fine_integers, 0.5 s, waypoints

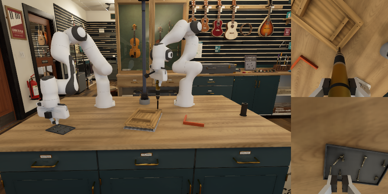R 510 -569 45, 0 0 -100, 25 97 0, 8. L 281 97 237, 0 -1 -100, -92 -40 0, 31. Camera 1476 -18 463, -97 2 -26, 2 100 -1
51027,-56949,4506,-3888,-31157,-8,809,28080,9667,23692,26287,-17151,82,3096

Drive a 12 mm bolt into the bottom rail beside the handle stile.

51024,-56950,4507,-3890,-31156,-9,905,28082,9653,22625,26302,-17162,124,0
